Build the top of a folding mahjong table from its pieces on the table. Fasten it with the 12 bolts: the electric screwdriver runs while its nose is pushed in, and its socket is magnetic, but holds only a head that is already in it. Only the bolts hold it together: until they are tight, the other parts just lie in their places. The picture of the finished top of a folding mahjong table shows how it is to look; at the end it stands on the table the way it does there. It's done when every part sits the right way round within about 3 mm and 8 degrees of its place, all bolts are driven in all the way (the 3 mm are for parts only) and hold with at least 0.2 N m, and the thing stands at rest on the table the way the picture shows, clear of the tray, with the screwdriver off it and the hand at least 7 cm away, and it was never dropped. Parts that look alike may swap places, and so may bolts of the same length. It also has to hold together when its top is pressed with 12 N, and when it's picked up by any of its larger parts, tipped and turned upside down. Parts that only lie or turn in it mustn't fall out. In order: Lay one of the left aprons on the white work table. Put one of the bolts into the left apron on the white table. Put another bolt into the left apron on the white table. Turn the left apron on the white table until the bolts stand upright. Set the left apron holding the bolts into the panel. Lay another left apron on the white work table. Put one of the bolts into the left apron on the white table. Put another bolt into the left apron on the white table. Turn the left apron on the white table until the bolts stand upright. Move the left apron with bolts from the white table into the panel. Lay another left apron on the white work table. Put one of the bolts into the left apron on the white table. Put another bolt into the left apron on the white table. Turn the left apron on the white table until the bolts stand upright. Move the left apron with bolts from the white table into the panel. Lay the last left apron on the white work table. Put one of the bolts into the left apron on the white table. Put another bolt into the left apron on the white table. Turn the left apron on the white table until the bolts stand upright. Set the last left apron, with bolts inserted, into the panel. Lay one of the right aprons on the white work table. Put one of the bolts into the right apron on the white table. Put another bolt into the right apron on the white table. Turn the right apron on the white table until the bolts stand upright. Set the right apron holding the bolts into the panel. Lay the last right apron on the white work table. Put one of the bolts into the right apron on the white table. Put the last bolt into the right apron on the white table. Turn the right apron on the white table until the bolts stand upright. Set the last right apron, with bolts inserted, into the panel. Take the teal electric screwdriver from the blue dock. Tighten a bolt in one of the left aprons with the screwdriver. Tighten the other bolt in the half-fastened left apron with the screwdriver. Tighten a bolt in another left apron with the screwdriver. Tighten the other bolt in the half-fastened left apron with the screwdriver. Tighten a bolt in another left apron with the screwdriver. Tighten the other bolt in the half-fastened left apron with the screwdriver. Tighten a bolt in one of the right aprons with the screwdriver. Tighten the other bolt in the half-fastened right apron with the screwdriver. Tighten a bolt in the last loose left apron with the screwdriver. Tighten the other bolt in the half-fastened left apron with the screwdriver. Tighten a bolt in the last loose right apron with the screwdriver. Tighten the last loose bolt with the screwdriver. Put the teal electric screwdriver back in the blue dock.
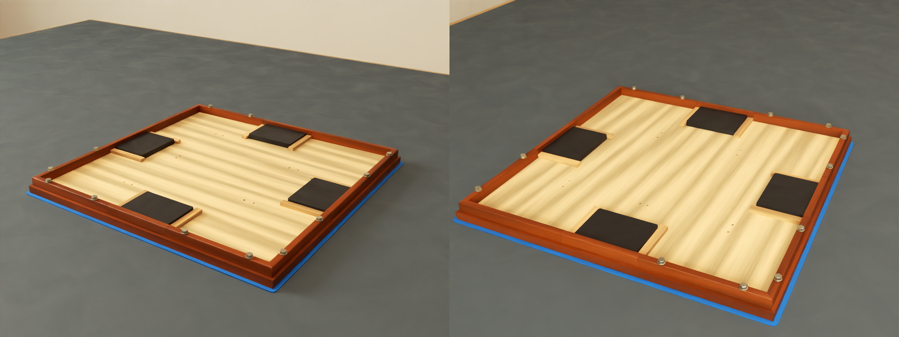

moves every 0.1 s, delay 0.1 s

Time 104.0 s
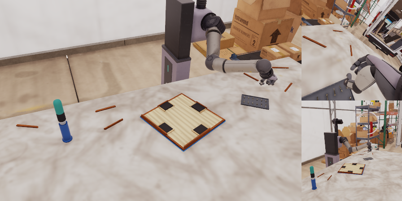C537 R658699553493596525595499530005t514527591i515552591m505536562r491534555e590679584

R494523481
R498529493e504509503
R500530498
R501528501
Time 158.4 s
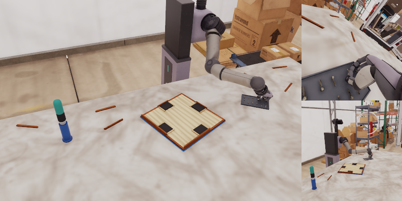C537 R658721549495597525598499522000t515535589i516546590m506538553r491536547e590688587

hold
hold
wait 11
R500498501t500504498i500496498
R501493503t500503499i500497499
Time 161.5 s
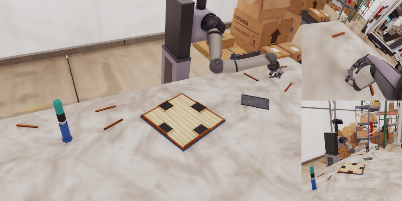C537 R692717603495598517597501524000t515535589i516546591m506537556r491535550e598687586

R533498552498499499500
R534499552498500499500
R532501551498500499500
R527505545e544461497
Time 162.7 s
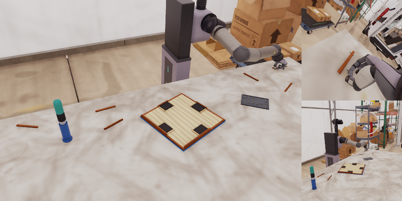C537 R711722635496599513597501524000t515535589i516546591m506537557r491535551e626667584

hold
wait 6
Rt501501500
hold
hold
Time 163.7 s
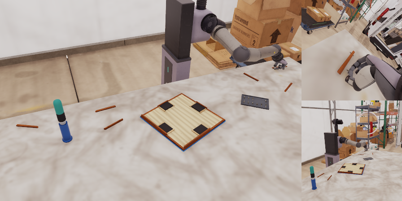C537 R711722635496599513597501524000t515535589i516546591m506537557r491535551e626667584

Ri500498499
hold
hold
hold
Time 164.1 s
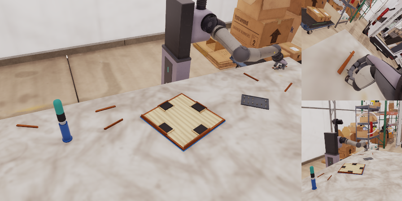C537 R711722635496599513597501524000t516534590i516545591m506537557r491535551e626667584

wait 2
R500500501
R500501502
R500502503e504491500
R500503504
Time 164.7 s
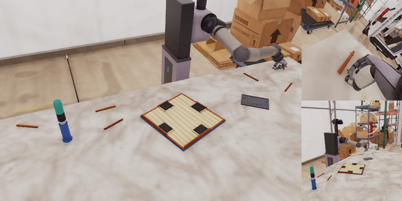C537 R711722635496599513597501524000t516534590i516545591m506537557r491535551e627667584

R500503504
R500502504e506488501
R500501504
R499500504
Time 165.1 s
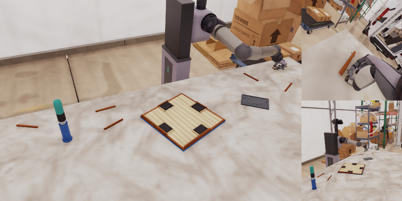C537 R711723636496599513597501524000t516534590i516545591m506537557r491535551e629662584

hold
R498499502
Rt500502499
R498498502
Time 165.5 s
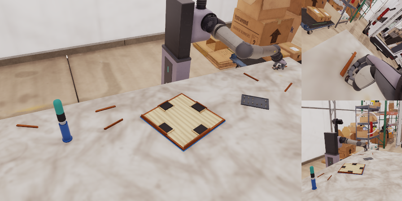C537 R711723637496599513597501524000t516534590i516545591m506537557r491535551e629662584

R499499502
R500500502
R501501503
hold
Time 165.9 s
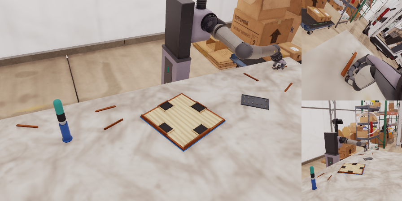C537 R710723637496599513597501524000t516534590i516545591m506537557r491535551e629662584

R500500503
R499500503i500499500
R499500503
hold
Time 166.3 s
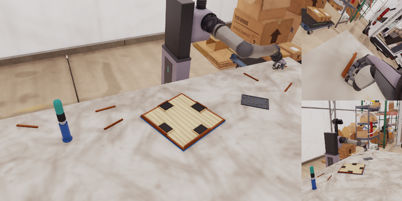C537 R711723638496599513597501524000t515534590i516545591m506537557r491535551e630660585

hold
hold
hold
hold
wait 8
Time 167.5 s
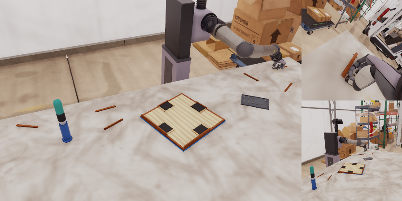C537 R710724638496599513597501524000t515534590i516545591m506537557r491535551e630660585

Rt500501500
Rt500499500i500501500
Rt500498500i500502500
Rt500496500i500504500
Rt500496500i499504500
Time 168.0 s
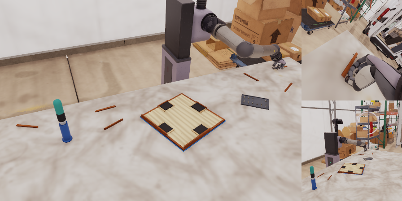C537 R710724638496599513597501524000t515533590i516546591m506537557r491535551e630660585

Rt500496500
Ri499503500
hold
R500500500
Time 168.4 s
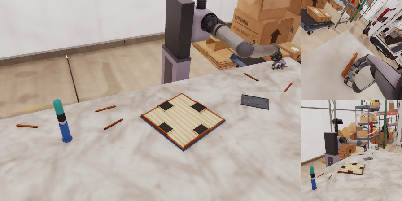C537 R710724638496599513597501524001t515529589i515550591m506537557r491535551e630660585

R500499498i500499500
R501499494
R502499491
R502499489
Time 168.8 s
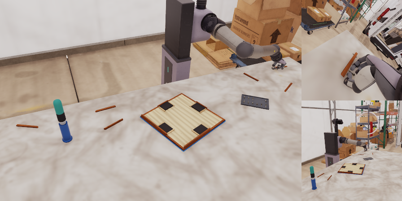C537 R711724637496599513597501524003t515529590i515550591m506537557r491535551e629661584

R501499490i500501501m500500502r500499502
R501499493t500499501m500500503r500499503
Rm499500504r500499503
R500500498r500500502
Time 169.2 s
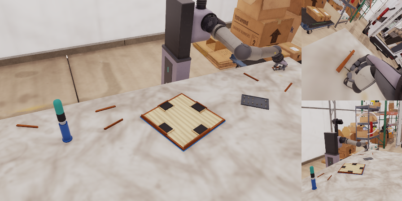C537 R711723633496599513597501524003t515528590i515551591m506537559r492534553e627664584

Rt499500500
R500500500
Rt499502500i500498500m500500501r500500501
Rt499505500i500495500
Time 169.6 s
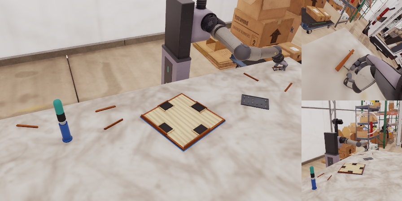C537 R712723633496599513597501524003t515528590i515551591m505537561r491534555e627664584

Rt500504500
Rt500504500i500495500
R499500502t500503500i500495500
R498500504t500503500
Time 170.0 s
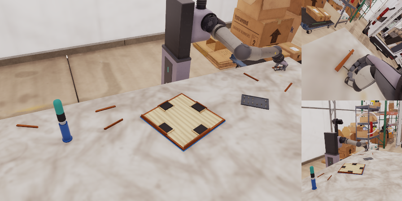C537 R712723633496599513597501524000t514532590i515547592m505537562r491534555e627664584

R498500505t500503500i500497500
R498500507t500500499i500499499
R498500507t501502498i501496498m500500498r500500498
R498500508m500500497
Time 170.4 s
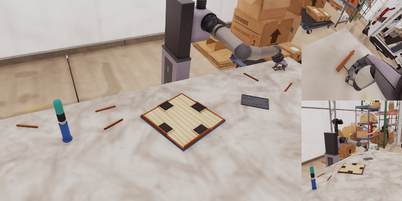C537 R711723634496599513597501524000t514534590i516544592m505537562r491534555e628663584

R498499507t501503499r500500498
R499499507m500500497r500500498
R499499505r500500498
R499500504m500500497r500500498
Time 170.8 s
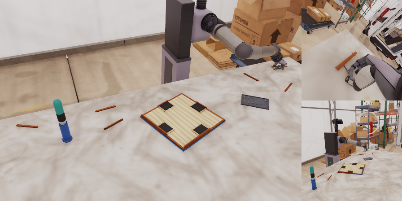C537 R711723637496599513597501524000t515534590i516543591m505537558r492534553e629661584

Rr500500498
R500499500r500501498
R500499499
R500500498
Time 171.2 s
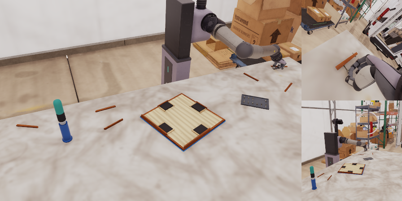C537 R711723637496599513597501524000t515534590i516543591m505537556r491535550e629661584

R500500499
hold
hold
hold
hold
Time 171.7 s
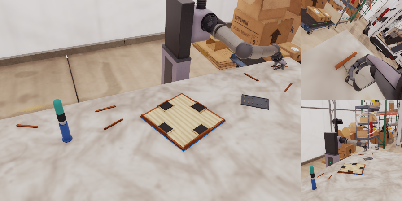C537 R711723637496599513597501524000t515534590i516543591m505537556r491535550e629661584

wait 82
R500498500
R499497500
R499493499
R499490499500501500500
R498489499502507500500t500501499i500499499m500500501
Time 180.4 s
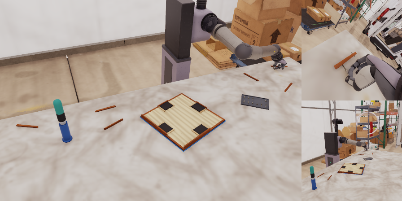C537 R711722636496599513597501524000t515534590i516543591m505537556r491535550e628663584

R497491500505515500500t500497500i499504500m500500503r500499503
R496494501507520500500t500494500i499508500m500500505r500499505
R496496502508521500500t500493501i499508501m500500502e490518500
R497497502507517500500m500500502r500500503
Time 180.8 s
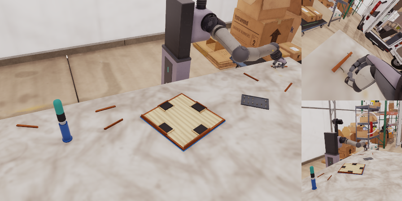C537 R710719636499598521600500504001t515529590i515549592m505536560r492534554e624668584

R498498502505512500500m500500502
R499499501503507500500t500499500
Rm500500502
hold
